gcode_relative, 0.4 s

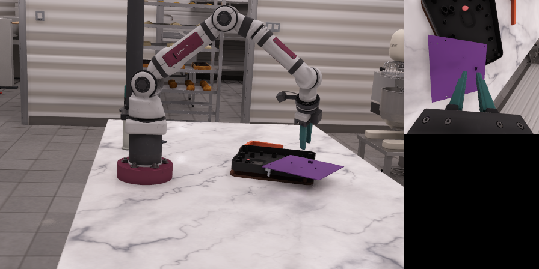R 486 -35 130, 18 47 -86, 63 62 47, 21. Camera -8 -1574 498, 11 97 -22, 99 -10 5

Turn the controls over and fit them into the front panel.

G91 G1 X21.7 Y27.1 Z-9.6 A-11.5 B11.5 C1.1 S21.5
